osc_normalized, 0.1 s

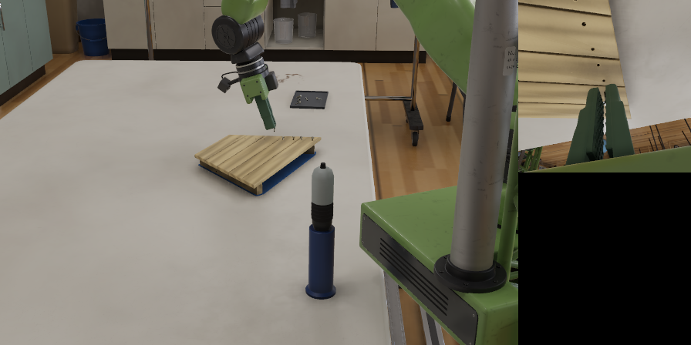R 749 152 816, -14 -27 -95, 89 -47 0, 6. Base. Camera -717 714 1381, 86 -31 -39, -35 -94 -2

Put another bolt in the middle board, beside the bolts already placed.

[-0.003, 0.002, -0.022, 0.000, 0.000, 0.000, 1.00, 0.000, 0.000, 0.000]
